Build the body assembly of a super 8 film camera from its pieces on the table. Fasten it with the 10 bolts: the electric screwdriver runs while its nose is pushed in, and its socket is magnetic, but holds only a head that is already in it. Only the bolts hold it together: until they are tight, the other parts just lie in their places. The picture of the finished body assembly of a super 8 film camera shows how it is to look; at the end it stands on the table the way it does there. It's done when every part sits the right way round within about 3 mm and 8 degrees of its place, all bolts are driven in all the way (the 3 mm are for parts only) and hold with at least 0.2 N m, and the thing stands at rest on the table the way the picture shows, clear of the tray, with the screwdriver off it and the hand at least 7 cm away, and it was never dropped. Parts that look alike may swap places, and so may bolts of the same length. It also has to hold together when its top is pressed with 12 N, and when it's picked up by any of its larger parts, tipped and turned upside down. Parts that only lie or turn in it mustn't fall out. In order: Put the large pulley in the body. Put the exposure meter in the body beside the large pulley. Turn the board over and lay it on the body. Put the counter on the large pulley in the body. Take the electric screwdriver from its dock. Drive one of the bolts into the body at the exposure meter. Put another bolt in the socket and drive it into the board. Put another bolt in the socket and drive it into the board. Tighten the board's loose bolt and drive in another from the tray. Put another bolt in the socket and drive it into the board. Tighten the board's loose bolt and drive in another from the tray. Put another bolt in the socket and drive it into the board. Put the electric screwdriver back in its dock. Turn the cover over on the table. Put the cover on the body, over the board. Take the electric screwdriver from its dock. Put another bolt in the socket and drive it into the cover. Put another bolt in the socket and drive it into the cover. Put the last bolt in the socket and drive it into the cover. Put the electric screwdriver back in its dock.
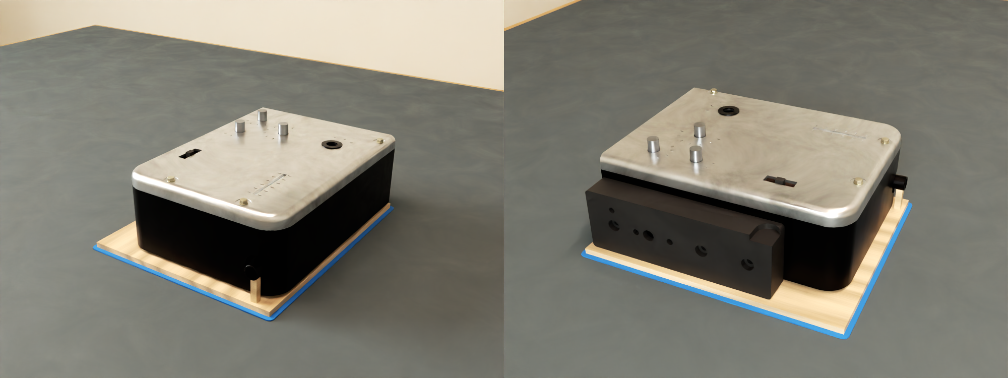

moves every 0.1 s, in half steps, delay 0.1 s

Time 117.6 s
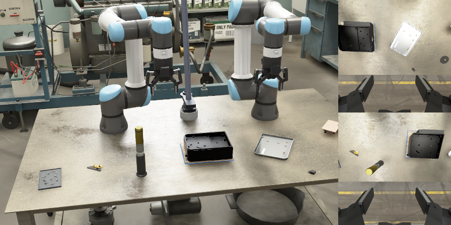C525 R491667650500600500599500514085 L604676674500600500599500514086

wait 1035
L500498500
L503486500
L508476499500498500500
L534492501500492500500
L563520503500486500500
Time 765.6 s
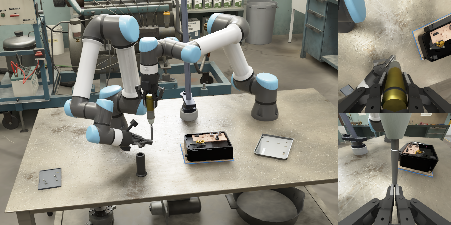C525 R471743687581539543547500411002 L474697689499600500595501468037

R500500500
hold
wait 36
R500500500500500500514
R500500500500500500503
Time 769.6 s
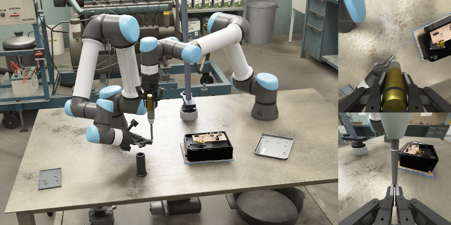C525 R471743687582539543546500411005 L475697689499600500595501468037

hold
hold
hold
hold
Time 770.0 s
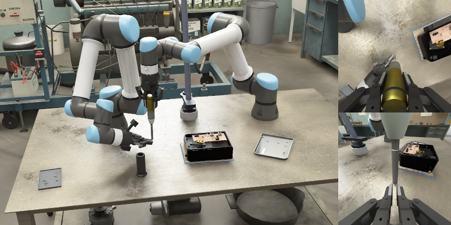C525 R471743687582539543546500411008 L475697689499600500595501468037

hold
hold
hold
hold
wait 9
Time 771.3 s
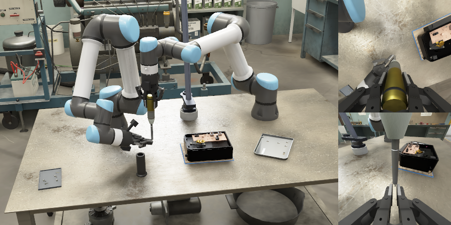C525 R471743687582539543546500411008 L475697689499600500595501468037

hold
hold
hold
hold
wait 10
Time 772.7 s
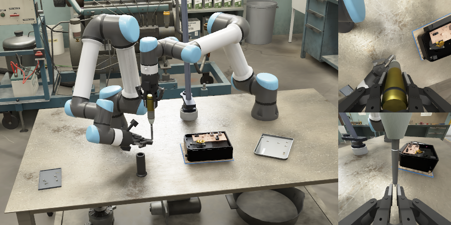C525 R471743687582539543546500411008 L475697689499600500595501468037

hold
hold
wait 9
L500494500
L498478499
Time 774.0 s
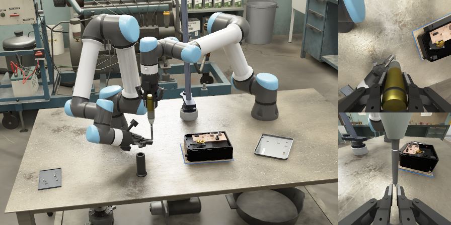C525 R471743687582539543546500411008 L475696689499600500595501468037

R497500498 L507466500
R483498492 L537464508
R466494482499496502500 L567472514
R446492471496488505500 L587482522
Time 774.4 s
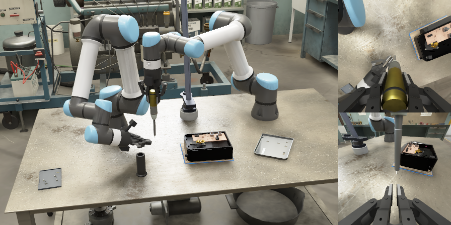C525 R469743686581539543547500412008 L480691690499600500595501468037

R434492464492474507500 L593492526
R427494464487454510500 L598492527
R426500465481440515500 L599490529
R430504466478432516500 L596488526
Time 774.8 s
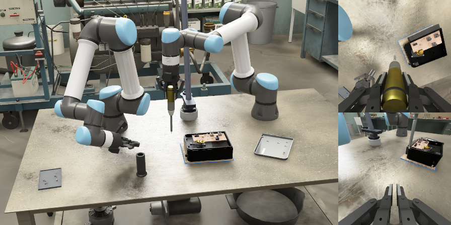C525 R452741677562551560571497430008 L503689696498600500595502468037

R433504466478430516500 L591488522
R431504465477430517500 L580490521
R431502462475430513500 L565496517
R429502461474428508500 L543506510
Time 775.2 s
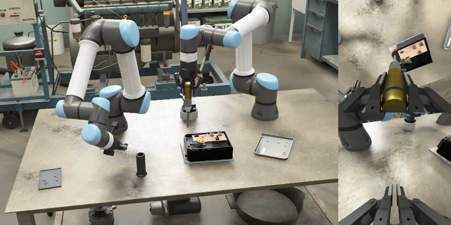C525 R439742671526565571595497468008 L519687700498600500595501468037

R429502461472430504500 L519512505
R428502459470430500500 L506508502
R428502459470428497500
R431504462471428495500
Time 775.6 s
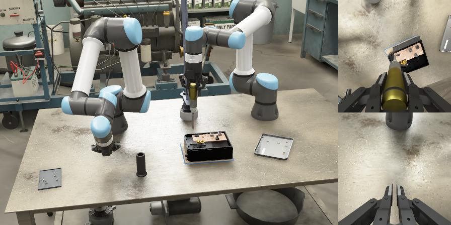C525 R421743661488581557596496526008 L524689701499600500595501468037

R434506462472430494500 L500498500
R432504460474430488500
R431502459478430483500
R432502460480430480500
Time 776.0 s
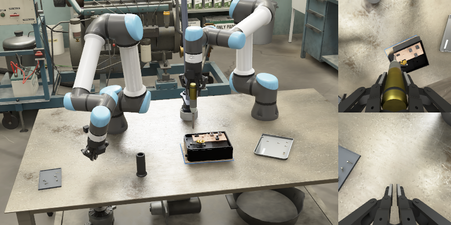C525 R406743653474591531571496571008 L524689701499600500595501468037

R434504462481430478500
R434502464483430477500
R432500463486430476500
R434502464490430474500
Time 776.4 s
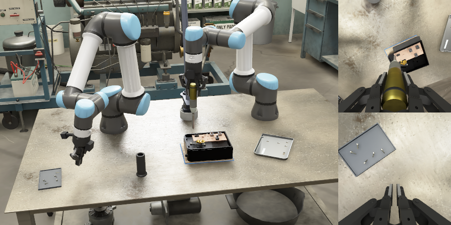C525 R392744645481598508525497597008 L524689701499600500595501468037

R437504464495432474500
R435502463502430471500
R434500464506432472500
R432498467506432472500
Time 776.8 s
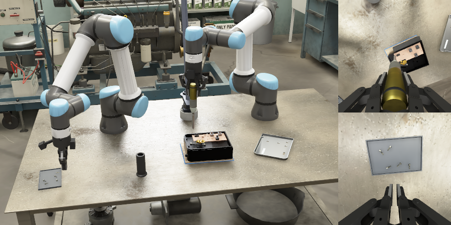C525 R378744637499600504473495596008 L524689701499600500595501468037

R433498469508434473500
R442504470508442476500
R455510473507452480500
R475516483504472488500
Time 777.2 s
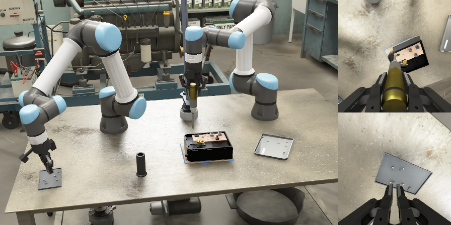C525 R366745631512599512437498578008 L524689701499600500595501468037

R490518493501488496500
R497512498
hold
hold
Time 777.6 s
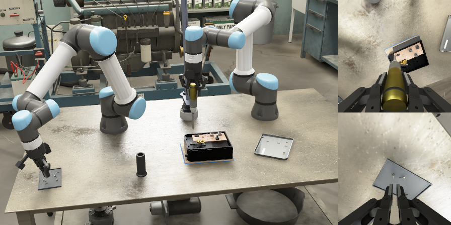C525 R364748630515598515430500572008 L524689701499600500595501468037

hold
hold
hold
hold
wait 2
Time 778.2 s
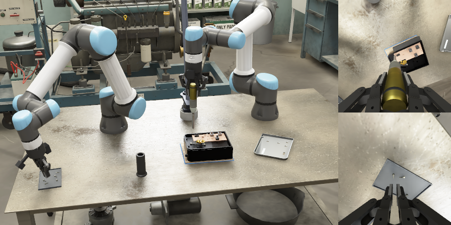C525 R364748630514598514430500572008 L524689701499600500595501468037

hold
hold
hold
hold
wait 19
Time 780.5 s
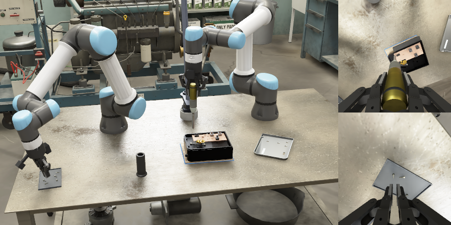C525 R364748630514598514430500572008 L524689701499600500595501468037

hold
hold
hold
hold
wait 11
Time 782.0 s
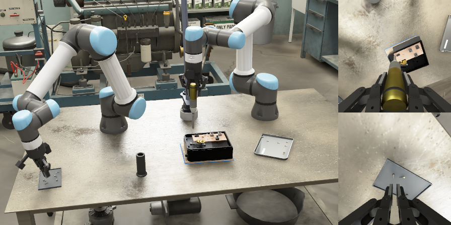C525 R364748630514598514430500572008 L524689701499600500595501468037

hold
hold
hold
hold
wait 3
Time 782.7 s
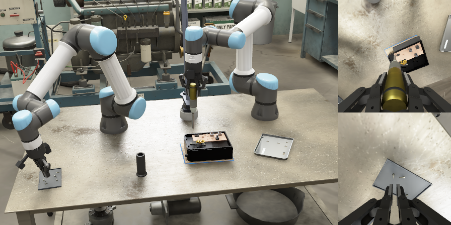C525 R364748630514598514430500572008 L524689701499600500595501468037

hold
hold
hold
hold
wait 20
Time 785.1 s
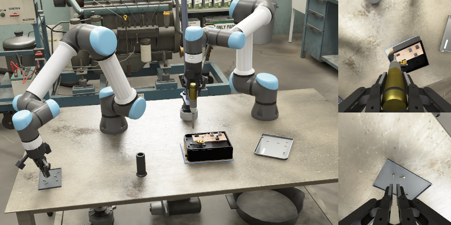C525 R364748630514598514430500572008 L524689701499600500595501468037

hold
hold
hold
hold
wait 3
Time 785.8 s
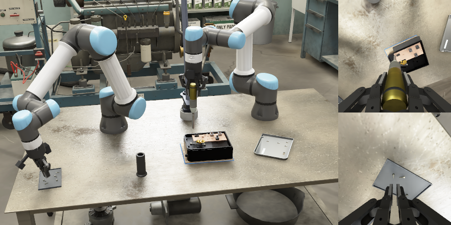C525 R364748630514598514430500572008 L524689701499600500595501468037

hold
hold
hold
hold
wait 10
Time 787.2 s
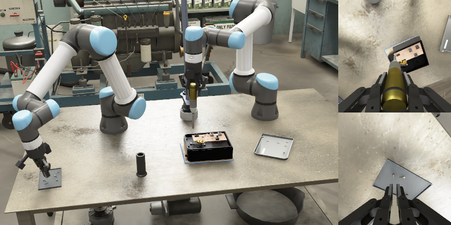C525 R364748630514598514430500572008 L524689701499600500595501468037

hold
hold
hold
hold
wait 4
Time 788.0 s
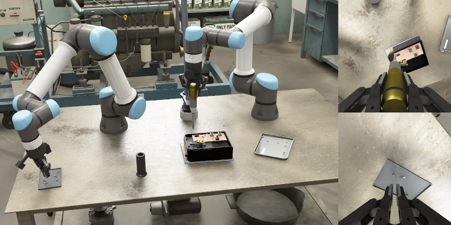C525 R364748630514598514430500572008 L524689701499600500595501468037

hold
hold
hold
hold
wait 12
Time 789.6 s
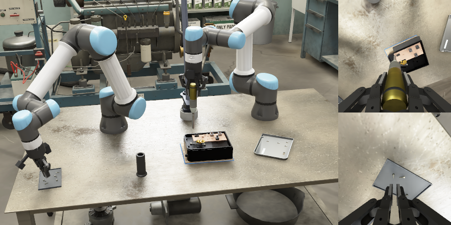C525 R364748630514598514430500572008 L524689701499600500595501468037

hold
hold
hold
hold
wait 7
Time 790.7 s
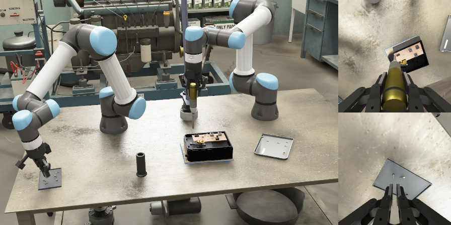C525 R364748630514598514430500572008 L524689701499600500595501468037

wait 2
R500506500 L500502500
R500516500 L502510501
R501526498500498500500 L503518500
R501528498 L501524498
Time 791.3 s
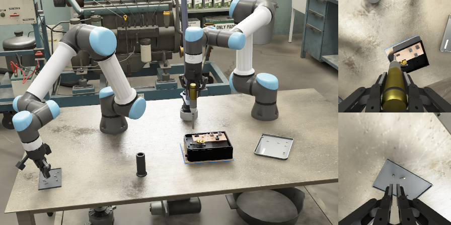C525 R364749630514598514430500572008 L524690701499600500595501468037

R501524498 L498522499
R501518498 L500516500
R501512498 L501508498
L500504500
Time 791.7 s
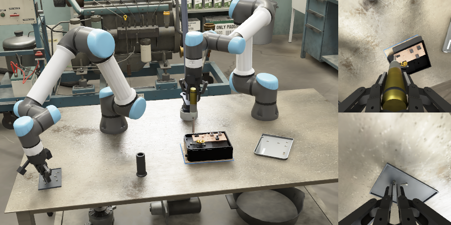C525 R364754629514598515430500571008 L524695701499600500595501468037

R500502500 L500502500
R500502500 L500502500
R500502500500500500492 L500502500
hold
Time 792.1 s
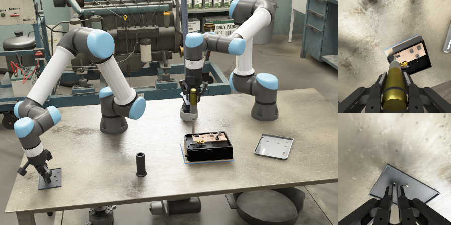C525 R364755629514598514430500571008 L524696701499600500595501468037

R499502502 L500498497
hold
L498498499
L497498500
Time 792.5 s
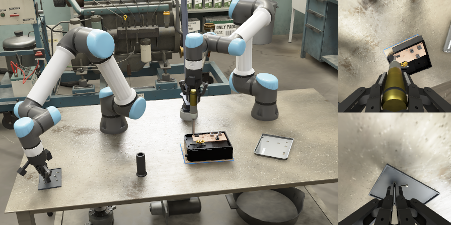C525 R364755629514598514430500571002 L524697700499600500595501468037

L499498502
L500496503
L503496502
L503498500
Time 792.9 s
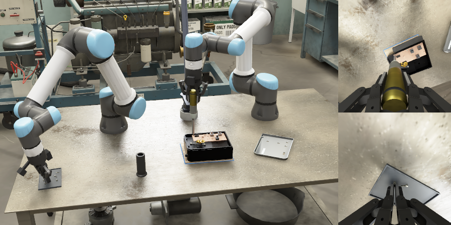C525 R364755629514598514430500571002 L524697701499600500595501468037

L501500498
hold
L500500500
hold
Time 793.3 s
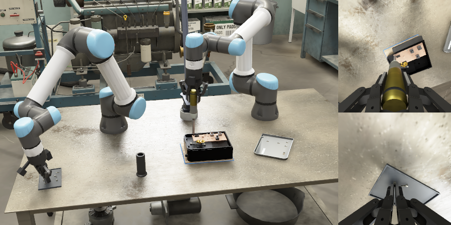C525 R364755629514598514430500571002 L524697701499600500595501468037

hold
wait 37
L500498503
hold
L499500502
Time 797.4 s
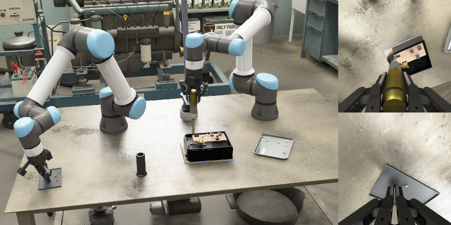C525 R364755629514598514430500571002 L524697701499600500595501468037

L500502500
L500502500
L500502500
L500502500
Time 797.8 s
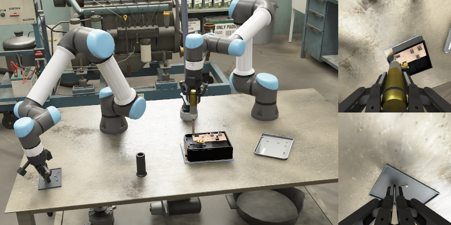C525 R364755629514598514430500571002 L524698701499600500595501468037

hold
L501500498
hold
L500500497
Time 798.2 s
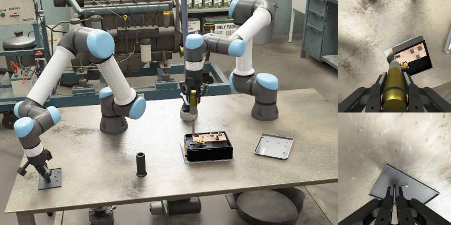C525 R364755629514598514430500571002 L524698701499600500595501468037

L498500499
L497500500
L498500503
L500498503
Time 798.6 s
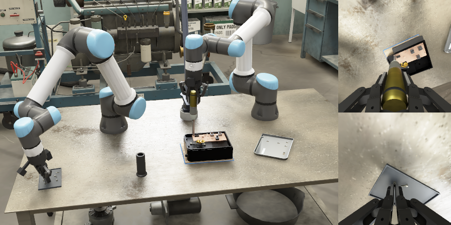C525 R364755629514598514430500571002 L524698701499600500595500468037

hold
L503500500
hold
L500500500
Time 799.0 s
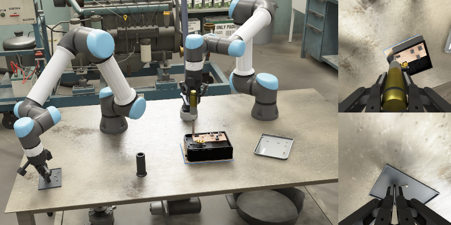C525 R364755629514598514430500571002 L524698701499600500595501468037

L499500502
hold
hold
hold
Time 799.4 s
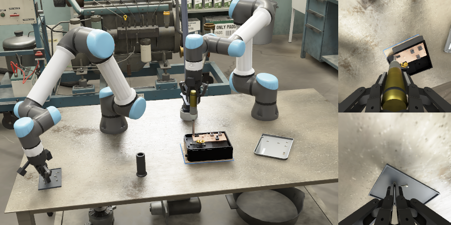C525 R364755629514598514430500571002 L524698701499600499595501468037

hold
hold
hold
hold
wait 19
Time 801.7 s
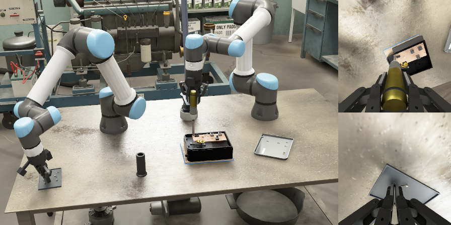C525 R364755629514598514430500571002 L524698701499600499595501468037

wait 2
L500502500
L500506500
L500508500
L500508500
hold
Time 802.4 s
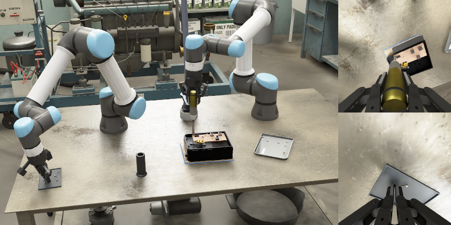C525 R364755629514598514430500571002 L524699701499600499595501468037

hold
L502506501
hold
hold
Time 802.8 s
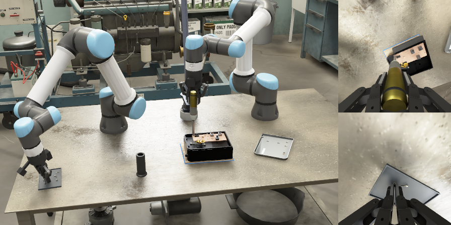C525 R364755629514598514430500571002 L524699701499600499595501468037

hold
hold
L500506500
hold
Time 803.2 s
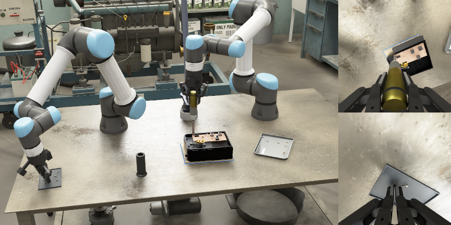C525 R364755629514598514430500571002 L524699701499600499595501468037

hold
hold
L500506500
hold
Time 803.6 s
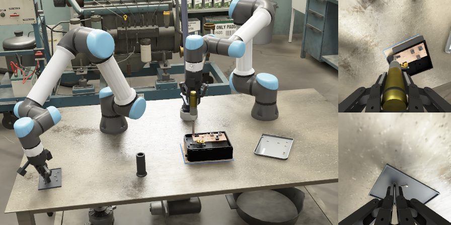C525 R364755629514598514430500571002 L524699701499600499595501468037

hold
hold
L500506503
hold
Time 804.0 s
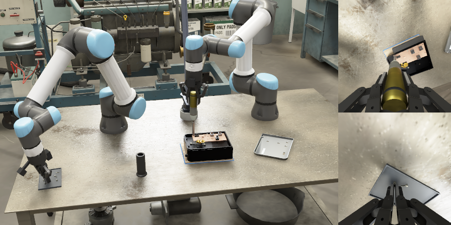C525 R364755629514598514430500571002 L524699701499600499595501468037

hold
L500506500
hold
hold
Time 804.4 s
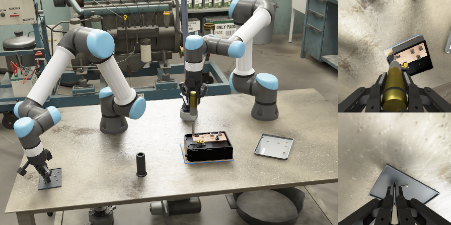C525 R364755629514598514430500571002 L524699701499600499595501468037

hold
L500506500
hold
hold
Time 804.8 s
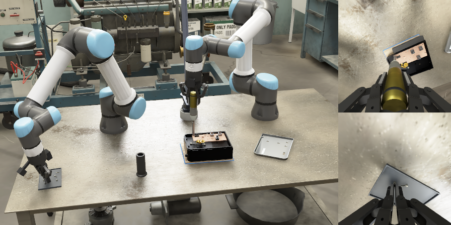C525 R364755629514598514430500571002 L524700701499600499595501468037

L502506501
hold
hold
hold
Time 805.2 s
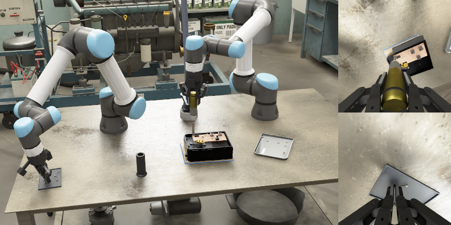C525 R364755629514598514430500571002 L524700701499600499595501468037

L500506500
hold
hold
L500506503
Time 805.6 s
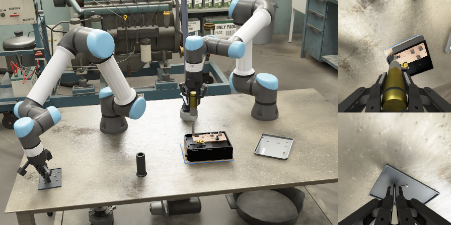C525 R364755629514598514430500571002 L524700701499600499595501468037

hold
L500506500
L500506500
hold
